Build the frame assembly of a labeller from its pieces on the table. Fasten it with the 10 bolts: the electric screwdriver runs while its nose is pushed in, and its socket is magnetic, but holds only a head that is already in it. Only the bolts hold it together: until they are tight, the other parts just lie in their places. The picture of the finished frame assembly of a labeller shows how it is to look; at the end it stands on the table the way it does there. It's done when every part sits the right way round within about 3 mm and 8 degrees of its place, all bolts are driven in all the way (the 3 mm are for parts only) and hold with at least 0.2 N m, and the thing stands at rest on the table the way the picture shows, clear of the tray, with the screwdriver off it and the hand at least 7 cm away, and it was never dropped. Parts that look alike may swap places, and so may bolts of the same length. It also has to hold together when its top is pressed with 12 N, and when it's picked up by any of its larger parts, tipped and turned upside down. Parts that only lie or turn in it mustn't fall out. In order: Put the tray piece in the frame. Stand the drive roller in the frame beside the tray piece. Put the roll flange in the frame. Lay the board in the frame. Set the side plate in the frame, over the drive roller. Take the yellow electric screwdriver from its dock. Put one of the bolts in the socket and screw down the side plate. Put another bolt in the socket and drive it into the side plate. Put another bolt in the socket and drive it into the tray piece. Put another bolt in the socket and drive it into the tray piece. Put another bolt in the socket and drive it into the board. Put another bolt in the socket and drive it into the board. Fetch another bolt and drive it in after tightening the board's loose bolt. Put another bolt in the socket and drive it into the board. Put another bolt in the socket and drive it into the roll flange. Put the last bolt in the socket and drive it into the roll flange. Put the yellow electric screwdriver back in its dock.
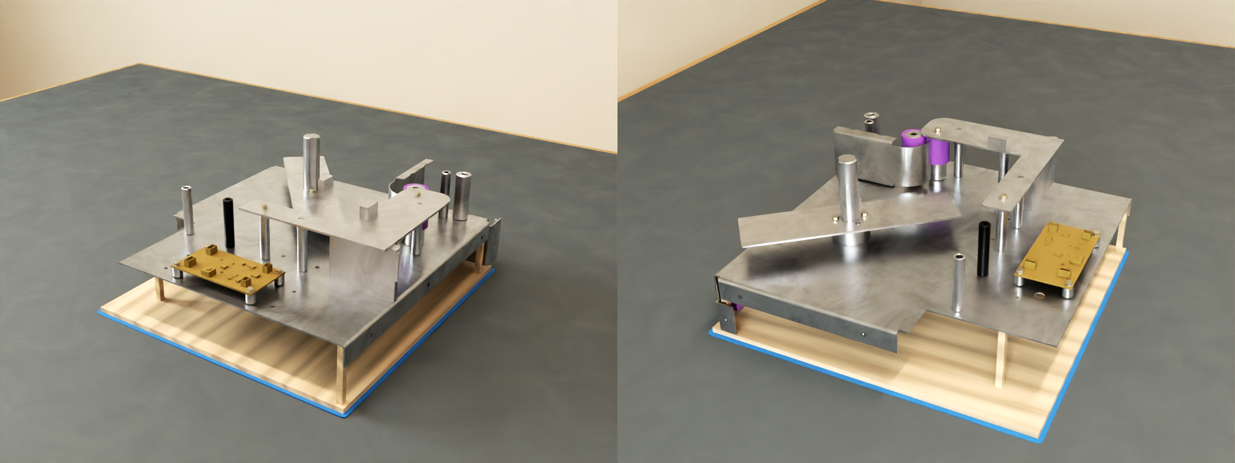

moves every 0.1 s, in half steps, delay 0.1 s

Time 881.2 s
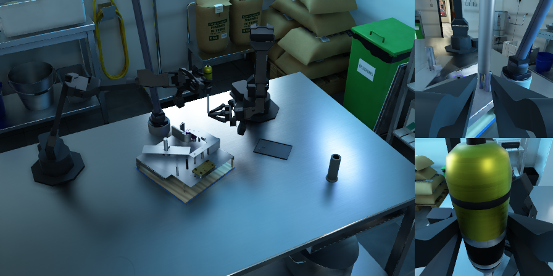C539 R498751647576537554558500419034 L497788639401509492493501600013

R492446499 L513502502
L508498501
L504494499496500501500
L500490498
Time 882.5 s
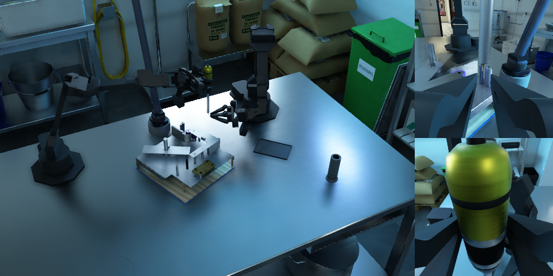C539 R498751647576536554558500419034 L499789639401509493493501600013

hold
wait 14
R494448499 L504490497
R496452499 L510492496
R498452498501500492500 L520494497494500499500
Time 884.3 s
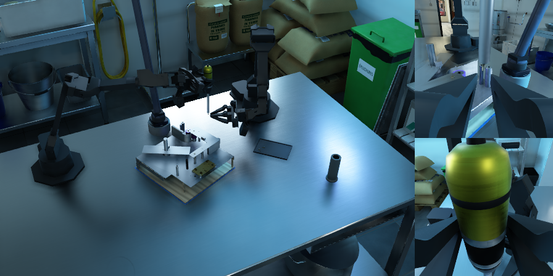C539 R498751647576536554558500419034 L499789640401509493493501600013

R500448498 L530494497492502499500
R499448494 L536494500485504496500
R500454486501502494500 L538494506474510490500
R495454470 L535498512463514484500
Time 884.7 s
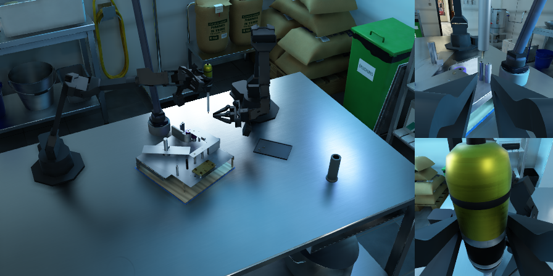C539 R498749647576536554559499419034 L503789640401510494494504600013

R487448449501504492500 L529506517454520477500
R481448424501506492500 L524512520443526473500
R476454397 L520520521434532469500
R470456373503508491500 L518524521427538466500
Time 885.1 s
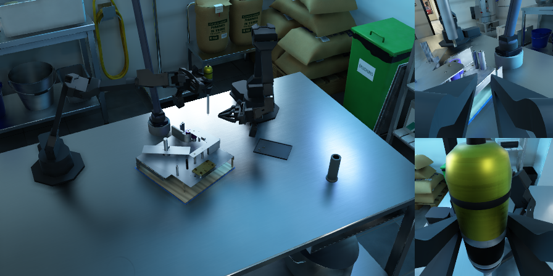C539 R498751640576539553557500418034 L507792643402521501507528596013

R466458358502508489500 L520526521425542464500
R461464352505510491500 L523526518423546466500
R455464354504510489500 L527526514423548466500
R450464358504510489500 L532526511424550468500
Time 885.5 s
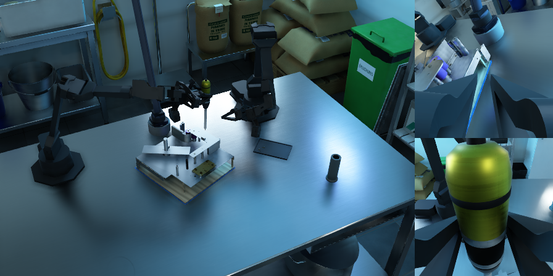C539 R495754617577539550554500416034 L511798647410541511536558573013

R444460361504510485500 L538524506426552470500
R442462372506510485500 L541524501428556470500
R444468388505508483500 L544524499430558469500
R453474415503506483500 L546524494432560471500
